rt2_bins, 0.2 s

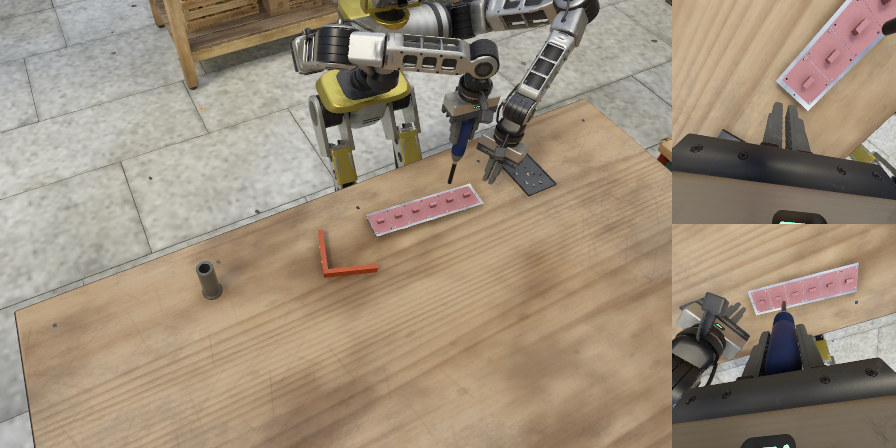R 427 18 1017, 0 0 -100, 0 -100 0, 32. L 432 137 835, 9 -16 -98, -87 -50 1, 6. Base. Camera 1167 -568 1876, -56 21 -80, 35 94 0

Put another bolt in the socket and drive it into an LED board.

0 132 146 132 128 128 128 255 128 162 122 136 132 163 236 128 128 128
